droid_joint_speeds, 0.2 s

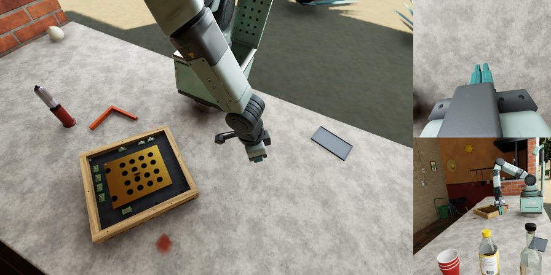R joints 0 54 47 124 -57 16 -37, 270 287 118, -16 37 -92, 84 54 7, 6. Camera 604 231 644, -51 -19 -84, -44 89 6

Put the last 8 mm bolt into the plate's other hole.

[0.33, -0.13, -0.12, -0.06, 0.08, 0.21, -0.08, 1.00]
